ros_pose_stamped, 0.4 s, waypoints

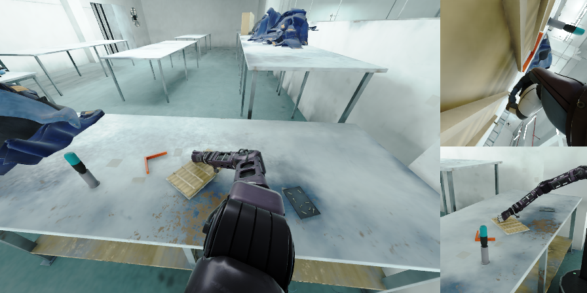R 423 -665 32, 38 -82 -43, 87 47 -11, 0, tips 15 32 91, 16 43 91, 5 36 60, -8 34 53, -18 33 49. Base. Head -70 39. Camera 79 -85 640, 26 -73 -63, -94 -33 0
pose: {position: {x: 0.4228, y: -0.6654, z: 0.0320}, orientation: {x: 0.407, y: 0.741, z: -0.315, w: 0.432}}
gripper: {position: 0.0000}
thumb: {thumb_x: 0.0148, thumb_y: 0.0322, thumb_z: 0.0908}
index: {index_x: 0.0160, index_y: 0.0425, index_z: 0.0914}
middle: {middle_x: 0.0052, middle_y: 0.0361, middle_z: 0.0601}
ring: {ring_x: -0.0081, ring_y: 0.0340, ring_z: 0.0535}
little: {little_x: -0.0176, little_y: 0.0333, little_z: 0.0486}
base: {forward: 0.0000, left: 0.0000, turn_left: 0.000}
head: {pan: -1.230, tilt: 0.682}

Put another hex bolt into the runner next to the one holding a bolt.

gripper: {position: 0.0058}
thumb: {thumb_x: 0.0148, thumb_y: 0.0241, thumb_z: 0.0909}
index: {index_x: 0.0150, index_y: 0.0528, index_z: 0.0913}
middle: {middle_x: 0.0051, middle_y: 0.0363, middle_z: 0.0595}
ring: {ring_x: -0.0082, ring_y: 0.0341, ring_z: 0.0535}
little: {little_x: -0.0175, little_y: 0.0333, little_z: 0.0485}
head: {pan: -1.228, tilt: 0.682}
